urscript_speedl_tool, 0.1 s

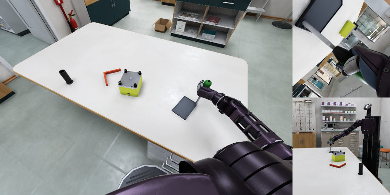R 305 498 447, 11 13 99, -99 11 10, 0, tips 13 34 101, 17 37 104, 4 32 102, -10 38 102, -24 41 91. Base. Head -18 54. Camera 1396, 0 81 59, 100 0 0

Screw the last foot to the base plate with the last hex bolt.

speedl(in_tool([-0.001, 0.009, -0.005, 0.00, 0.00, 0.00]), a=5)
rq_move(255)
set_thumb([0.000, 0.000, 0.000])
set_index([0.000, 0.000, 0.000])
set_middle([0.000, 0.000, 0.000])
set_ring([0.000, 0.000, 0.000])
set_little([0.000, 0.000, 0.000])
set_base([0.000, 0.000, 0.00])
set_head([0.00, 0.00])
